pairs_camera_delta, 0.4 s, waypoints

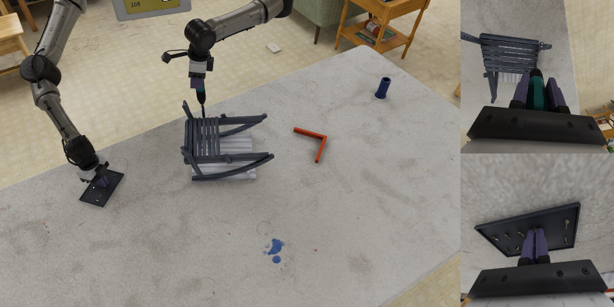R -461 102 1287, 15 67 72, 38 -71 59, 2. L -111 -240 1190, -13 63 77, 0 -77 63, 30. Base. Camera 1064, -2 -64 -77

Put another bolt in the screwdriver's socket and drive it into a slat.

R: position x=+0 y=+0 z=+1 rotation rx=-0.1 ry=+0.5 rz=+0.2 grip=+2 | L: position x=+0 y=-2 z=-1 rotation rx=+0.0 ry=-0.3 rz=+0.3 grip=-30 | base forward=+1 left=+0 turn_left=+0.0
